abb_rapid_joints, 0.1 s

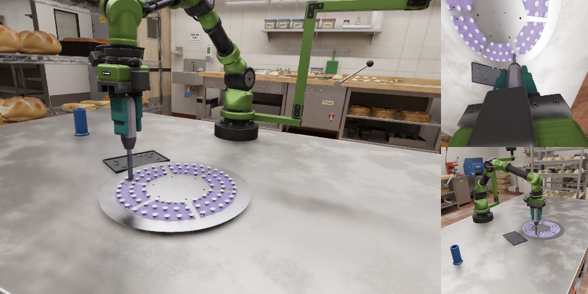R joints 18 42 20 70 -38 82 -113, 521 -58 129, 1 0 -100, 100 3 1, 30. Camera 933 319 263, -88 -36 -30, -39 92 5
MoveAbsJ [18.2,42.2,20.3,70.3,-38.1,82.4,-113.2], vmax, fine, tool0;
g_MoveTo 30.3;

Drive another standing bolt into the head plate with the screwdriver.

MoveAbsJ [18.0,42.4,20.1,70.6,-38.4,82.0,-112.8], vmax, fine, tool0;
g_MoveTo 0.2;
